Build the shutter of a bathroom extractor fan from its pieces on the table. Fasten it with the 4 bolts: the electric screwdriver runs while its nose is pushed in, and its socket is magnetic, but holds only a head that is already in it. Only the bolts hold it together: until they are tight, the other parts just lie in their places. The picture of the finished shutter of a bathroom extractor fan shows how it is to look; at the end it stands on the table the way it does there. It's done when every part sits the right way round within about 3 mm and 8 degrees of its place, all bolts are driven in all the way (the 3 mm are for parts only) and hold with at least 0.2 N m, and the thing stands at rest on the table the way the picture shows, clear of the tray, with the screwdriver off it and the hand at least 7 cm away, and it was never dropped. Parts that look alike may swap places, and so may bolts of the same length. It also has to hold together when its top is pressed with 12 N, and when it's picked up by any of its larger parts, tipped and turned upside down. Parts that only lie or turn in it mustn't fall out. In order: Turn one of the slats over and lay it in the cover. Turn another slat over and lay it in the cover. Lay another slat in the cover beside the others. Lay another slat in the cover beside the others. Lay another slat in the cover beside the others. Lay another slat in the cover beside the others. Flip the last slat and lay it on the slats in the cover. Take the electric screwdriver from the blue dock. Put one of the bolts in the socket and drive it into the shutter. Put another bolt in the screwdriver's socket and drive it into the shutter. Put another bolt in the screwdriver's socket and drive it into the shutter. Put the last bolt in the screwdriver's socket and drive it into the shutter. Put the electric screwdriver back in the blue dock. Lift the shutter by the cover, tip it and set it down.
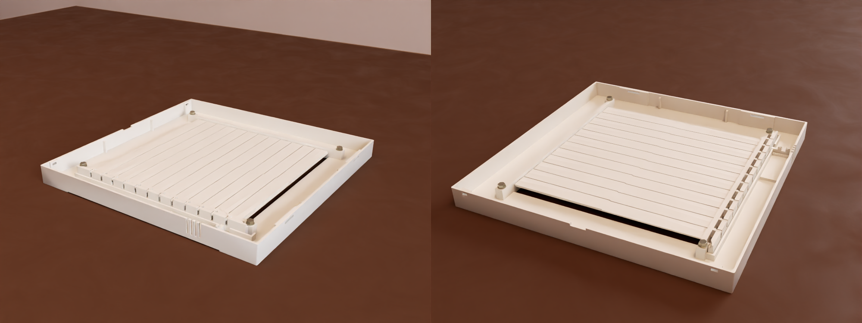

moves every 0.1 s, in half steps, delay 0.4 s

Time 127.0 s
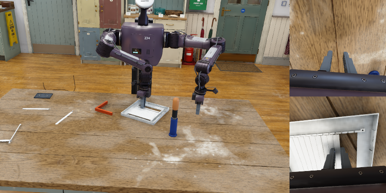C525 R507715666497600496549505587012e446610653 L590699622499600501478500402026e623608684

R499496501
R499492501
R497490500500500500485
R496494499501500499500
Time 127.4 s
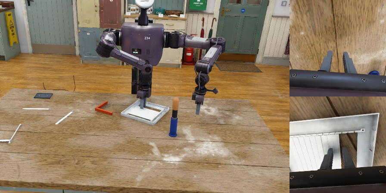C525 R507715666497600496549505587022e446610653 L590699622499600501478500402026e623608684

R494496497503500497500
R493500496506500497500
R493502496
R494504497501500499500
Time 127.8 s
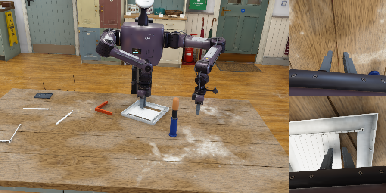C525 R506714666497600496549505587022e446610653 L590699622499600500478500402026e623608684

R499504499
R500506500
hold
R501502501
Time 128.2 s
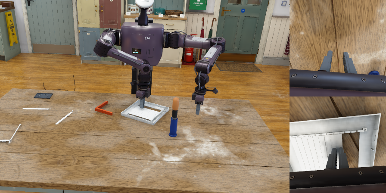C525 R505714665499600499549502587005e443610654 L590699622499600501478500402026e623608684

R503502500
R506502500
R507500499
R507498499
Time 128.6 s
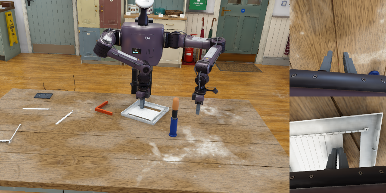C525 R506715664499600499549501587005e443610654 L590699622499600500478500402026e623608684

R503494500
R499488501
R499488501
hold
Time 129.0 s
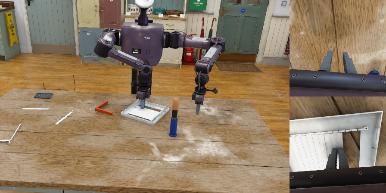C525 R507715664499600499549501587005e444610654 L590699622499600501478500402026e623608684

hold
R499498501
hold
hold
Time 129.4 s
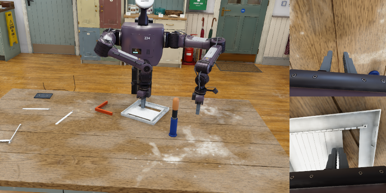C525 R507713664499600499549501587005e444610654 L590699622499600500478500402026e623608684

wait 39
R497492503
R494466500
R486446497501496499504
R456450487500484500500e452456508
R427464477500472500500
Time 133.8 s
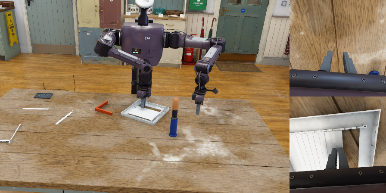C525 R507713664499600499549501587005e444609654 L590699622499600501478500402026e623608684

R410480471500466500500
R404492468500462500508
R403498469501462501500e419476532
R403496469501464501500
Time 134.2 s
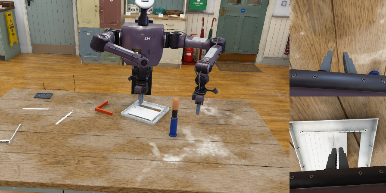C525 R500704662499600499541501591005e437603654 L590699622499600501478500402026e623608684

R406494470500462500500
R404496468500462500505
R404498468500462500500e442484543
R404498465500462500500e442498546
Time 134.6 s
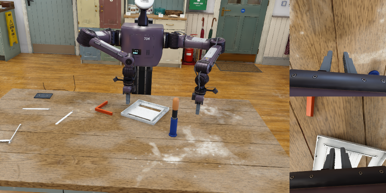C525 R479702654499600500514500599013e418597661 L590699622499600501478500402026e623608684

R403496467500462500500e440518548
R403496469500462500505e443526548
R404496468499462501500
R406498470499462501500e466518539
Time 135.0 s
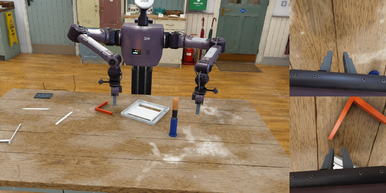C525 R458701647499600500485500599018e402593671 L590699622499600500478500402026e623608684

R406498470500462500500
R404498471500464500504
R404496468499464501500
R406496467499462501500e490510513
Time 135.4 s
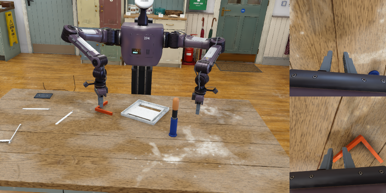C525 R437700639499600500457499590023e389597682 L590699622499600500478500402026e623608684

R407496465500462500500
R406496470500462500505
R404494468499462501500
R407496468499462501500e504514487
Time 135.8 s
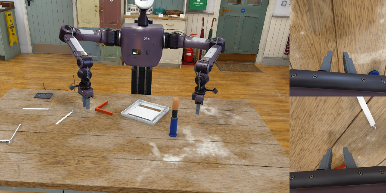C525 R415700632499600500434499575027e383599690 L590699622499600500478500402026e623609685

R413506471500464500500
R421518477500468500500e514520475
R451532484499480501500
R479538493499490501500
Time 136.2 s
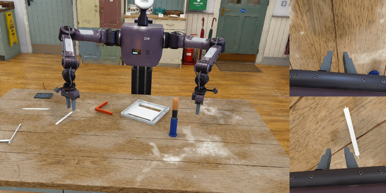C525 R394699624500600501415499552032e382600691 L590699622499600500478500402026e623608684

R494524500
hold
hold
hold
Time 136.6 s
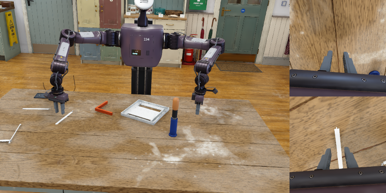C525 R380705619500600501406500535032e384604688 L589699622500600501478500402026e623609685

hold
hold
hold
hold
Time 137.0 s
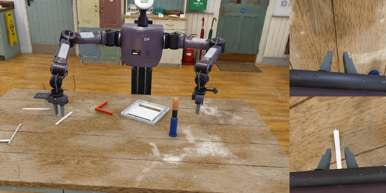C525 R380707619500600501406499534032e384606687 L590699622499600501478500402026e623609685

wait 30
R501498501500500500492
R501510501
R500530500e506524489
R500536500499500501500 Le497500494
R500532503e504522490
R501522501497502500496
R500518506500502500500
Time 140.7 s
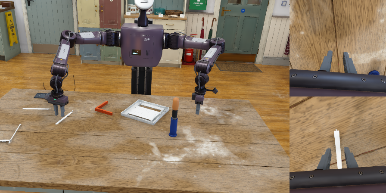C525 R380709619500600501406499534032e384606686 L590699622499600500478500402026e623609685

R501510501
R500510503
R500506500
hold
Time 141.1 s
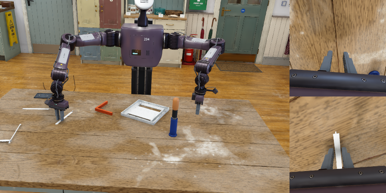C525 R380716619499600500406499535019e385611685 L590699622500600501478500402026e623610685

hold
R501502501500500500492
hold
hold
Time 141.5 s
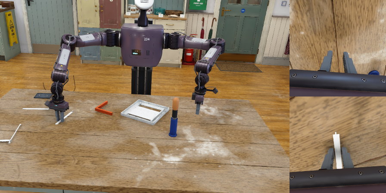C525 R380718619499600500406499535019e385612684 L590699622499600500478500402026e623609685

hold
R499502501
R497502503500500500495
hold
R497502503500500503495
hold
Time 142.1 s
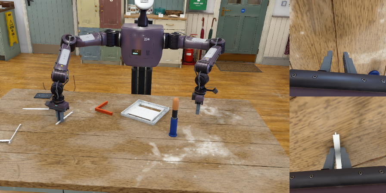C525 R380718619500600500406500534013e385612684 L590699622499600501478500402026e623610685

R497502503500500500500
hold
hold
hold
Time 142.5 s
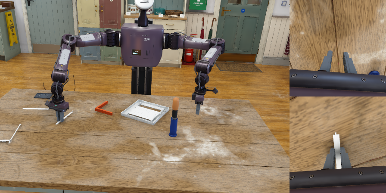C525 R380718619499600500406499534012e385612684 L590699622499600500478500402026e623610685

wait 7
R497488503
R499456504
R514434509500506500500
R542436520500516500500
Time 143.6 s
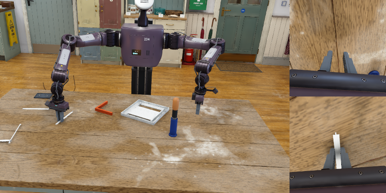C525 R380718619500600500406500534012e385612684 L590699622499600500478500402026e623610685

R568454529500526500500
R586476536500534500495
R594494539500536500500
R480500491500492500500
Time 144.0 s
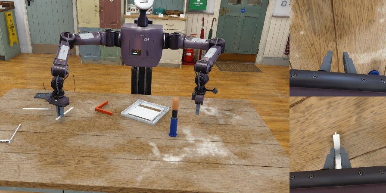C525 R382708620499600500407500538007e383609687 L589699622500600501478500402026e623609685

hold
hold
hold
R500496503
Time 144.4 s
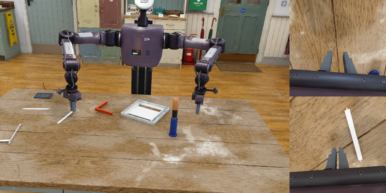C525 R399704626499600499417499555005e380607693 L590699622499600500478500402026e623609685

hold
hold
hold
hold
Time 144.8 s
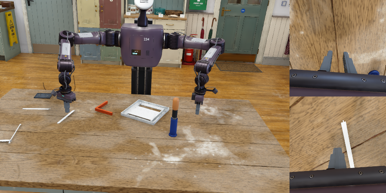C525 R391704623499600500412499548000e381608692 L589699622500600501478500402026e623610685

hold
hold
hold
hold
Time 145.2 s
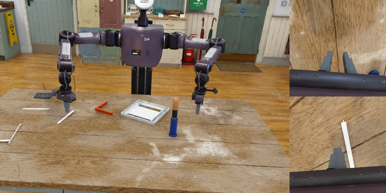C525 R391704623499600500412499548000e381608692 L590699622499600501478500402026e623609685

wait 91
R500500503500500500518
R487504504500492500500
R470510504500484500532
R463512505500482500500
R467512507500482500500
R480506505500488500500
R493502504
hold
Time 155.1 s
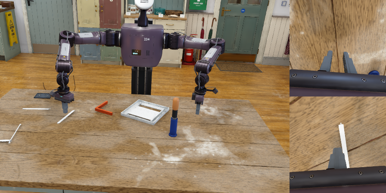C525 R387705623499600500409499541006e380608692 L590699622499600501478500402026e623610685

R500498503
hold
hold
hold
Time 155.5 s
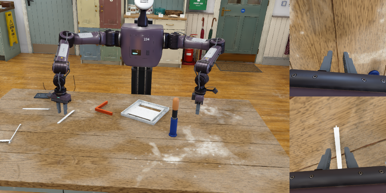C525 R383707624499600500406499535032e380608693 L590699622499600500478500402026e623609685

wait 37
R503498506500500500492
R510502527
R519506551e483498534
R525508568
R529510575500500497492
R528512577
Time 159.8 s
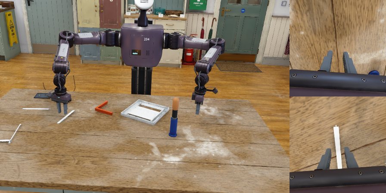C525 R383707625499600500406499535032e380609693 L590699622499600501478500402026e623609685

R528510574500500500497
R526512567
R522516557
R512522535
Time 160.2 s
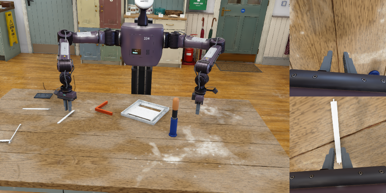C525 R389709640500600500406500535016e375609704 L590699623499600501478500402026e623609685

R504526513
R500522503
R500516500
hold
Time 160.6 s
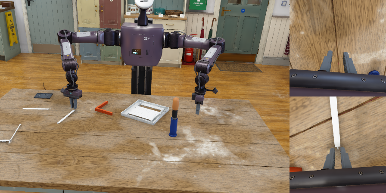C525 R394713653500600500406500535013e372612716 L590699622499600500478500402026e623609684

hold
R500498503500502500495
hold
R501498501500500500495
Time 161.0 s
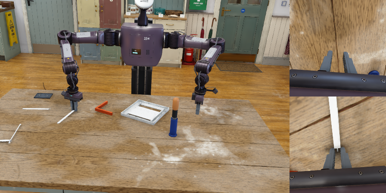C525 R394717653500600500406500535013e372612715 L589699622499600501478500402026e623609684

hold
R500498503500500500497
hold
hold
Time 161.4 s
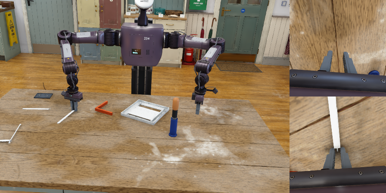C525 R394717654500600500407500535012e372612715 L590699622499600500478500402026e623609684

hold
hold
hold
R500500500500500500497
hold
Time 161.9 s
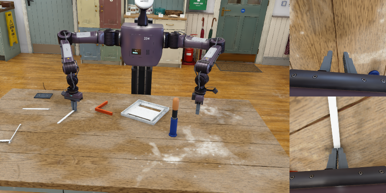C525 R394717654500600500406500535002e372612715 L590699622499600500478500402026e623609684

hold
hold
hold
hold
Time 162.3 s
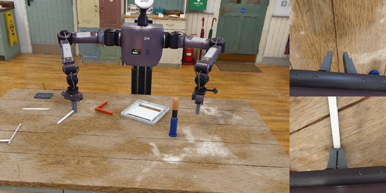C525 R394717654500600500406500535001e372612715 L590699622499600500478500402026e623609684

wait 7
R501492501 L494496503500498503505
R504464501499498499500 L470492507501492516500
R513438502500494494500 L441484511503486531500
R541432499497482480500 L415476516505480545500
R572440494496470465500 L398472519507476555497
R596456489490460453500 L390468519511476559500
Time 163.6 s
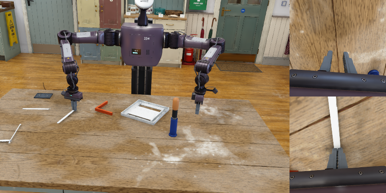C525 R394716653500600500406500535001e372612715 L588698622497600501480500402026e623609685

R609470488483454446500 L388466517515478561500
R615476488478454443500 L388466517518478561500
R615476488474456442500 L390464519519478562500e507516516
R613472490468458442500 L391462520521482561500
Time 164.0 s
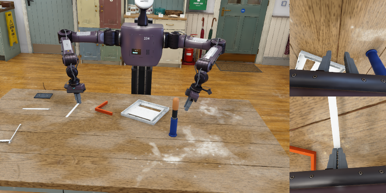C525 R406702652519598499404519519001e371611720 L568693626462593502496500400031e626611689

R612470491464462443500 L394460520524484561500
R610470490459468445500 L395458519526486561500
R609470488455472443500 L398458519526488561500
R609470488452476443500e509516455 L404460519525492557500
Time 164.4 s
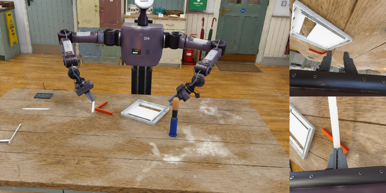C525 R431697649559581497420557480001e371612720 L544686629425566503509515402028e628615693

R605470490451480444500 L415464516524494553500
R598470488451486447500 L435472514519496543500
R588474492455492452500 L455482511514498528500
R571478495465498462500 L476488507506500514500
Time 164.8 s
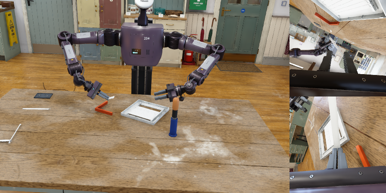C525 R455690646588548495458571443001e372614716 L520677633403526504506538408028e627622693

R550486499476500473500e520538463 L494496506501500504500
R524492502486500486500
R507496501
hold
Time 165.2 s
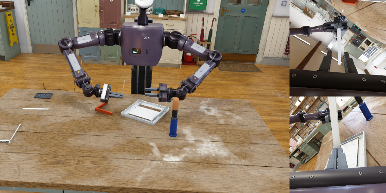C525 R476684644599510495491557418001e376622704 L507671635400499504496550414028e622632689

hold
hold
hold
hold
hold
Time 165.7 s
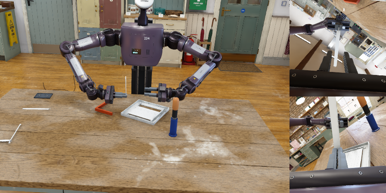C525 R480683643600500495495550413001e378627700 L507671635400498504496550414028e622633689

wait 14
L496498501500500500493
L476498504e490504482
L452498505
L438498505
L432498505500500500504
L431498506
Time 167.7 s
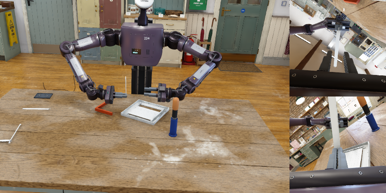C525 R481683643600500495495550414001e378627700 L506671635400498504496550414028e622633689

L433496507499500501500
L443496505
L456498504
L470498504
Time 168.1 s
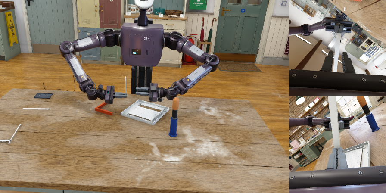C525 R480683643600500495495550414001e378627700 L492671636400498504495550414021e617637683

L480498503
L491498503
L497498503
hold
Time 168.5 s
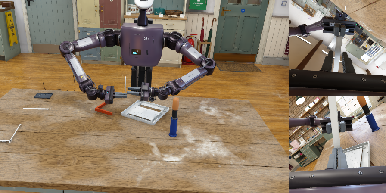C525 R480683643600500495495550414001e378627700 L480671636400497504495550413021e610642677

L501498501500500500479
hold
hold
hold
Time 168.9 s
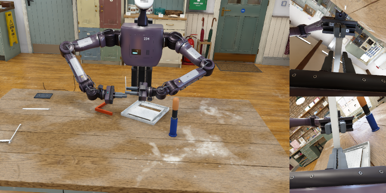C525 R480683643600500495495550414001e378627700 L478671637400497504495550413021e608643676

hold
hold
hold
hold
